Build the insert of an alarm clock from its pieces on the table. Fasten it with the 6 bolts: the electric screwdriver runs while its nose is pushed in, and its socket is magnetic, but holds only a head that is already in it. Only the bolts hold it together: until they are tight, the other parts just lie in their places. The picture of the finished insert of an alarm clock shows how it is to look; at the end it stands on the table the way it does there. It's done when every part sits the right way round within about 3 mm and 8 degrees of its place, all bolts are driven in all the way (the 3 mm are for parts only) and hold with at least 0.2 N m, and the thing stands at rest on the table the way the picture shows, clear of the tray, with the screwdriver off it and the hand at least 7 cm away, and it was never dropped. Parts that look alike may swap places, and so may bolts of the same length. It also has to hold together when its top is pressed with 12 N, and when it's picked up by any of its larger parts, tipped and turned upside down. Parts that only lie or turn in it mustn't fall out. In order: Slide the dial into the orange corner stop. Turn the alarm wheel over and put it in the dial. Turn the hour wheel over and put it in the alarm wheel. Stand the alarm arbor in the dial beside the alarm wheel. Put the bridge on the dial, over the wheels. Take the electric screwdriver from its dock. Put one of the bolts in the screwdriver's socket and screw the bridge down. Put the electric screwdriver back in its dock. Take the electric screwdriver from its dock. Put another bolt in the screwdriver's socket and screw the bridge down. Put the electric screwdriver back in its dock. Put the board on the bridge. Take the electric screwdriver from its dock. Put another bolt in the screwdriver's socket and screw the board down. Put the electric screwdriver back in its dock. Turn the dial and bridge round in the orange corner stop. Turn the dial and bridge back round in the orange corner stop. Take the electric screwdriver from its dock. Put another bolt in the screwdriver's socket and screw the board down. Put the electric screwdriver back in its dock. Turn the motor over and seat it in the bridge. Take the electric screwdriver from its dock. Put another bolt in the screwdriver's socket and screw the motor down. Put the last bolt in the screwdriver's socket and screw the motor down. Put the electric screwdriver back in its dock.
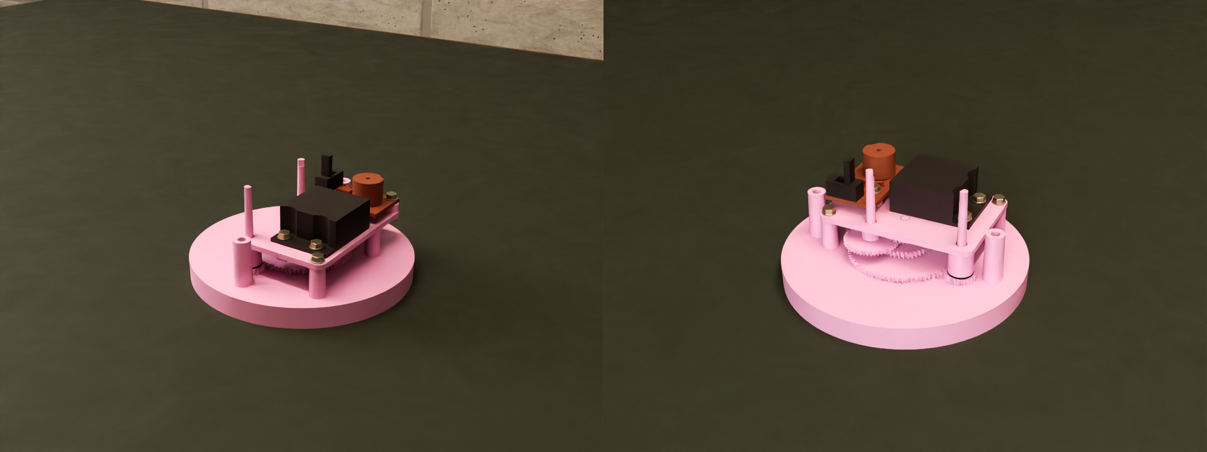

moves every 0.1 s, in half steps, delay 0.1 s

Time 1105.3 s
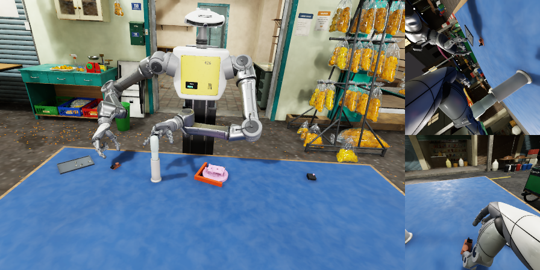C526 R395636482554580474449506414043t512510631i517592632m507547580r489543571e358593603 L454614471499515401599490497072t509509633i517389634m506453581r489456571e566610507

L525504506506486512500
L536508508510478517500t500497500i500503500
L543510505512474521500t501497500i500505500
L544510504511472522500i500505500
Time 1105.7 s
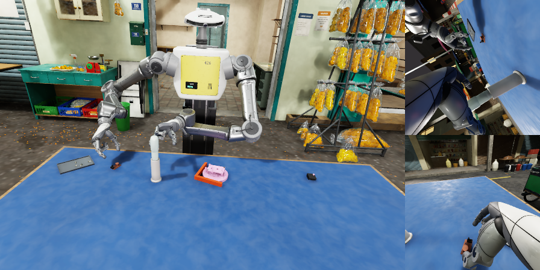C526 R395636482554580474449506414043t512510631i517592632m507547580r489543571e358593603 L459616471508521403600499508061t510502634i516399635m506453581r489456571e567614511

L544510504511472522500t500497500i500504500
L544510504511472522500t501497500i500505500e501530540
L545508505511472522500i500505500
L545508505513472524500t501497500i500504500
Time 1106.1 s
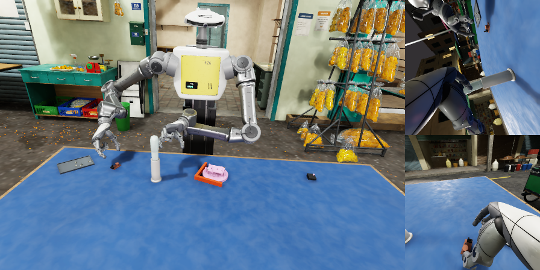C526 R395636482554580474449506414043t512510631i517592632m507547580r489543571e358593603 L469619471522533408595514528053t511498634i516405636m506453581r489456571e568622521

L544508504513472524500t501497500i500505500
L543508505511470522500t501497500i500505500
L543508505511470522500t501497500i500505500e495520535
L545508502511472522500t501497500i500505500
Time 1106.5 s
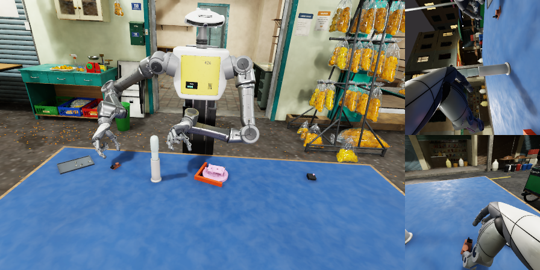C526 R395636482554580474449506414043t512510631i517592632m507547580r489543571e358593603 L479621472534547418583526549046t511495634i516411636m506453581r489456571e568628531

L547508503511472522500t501497500i500505500
L547508503513472524500t501497500i500505500
L547508503513472524500t501497500i500505500
L547508503512472521500i500505500
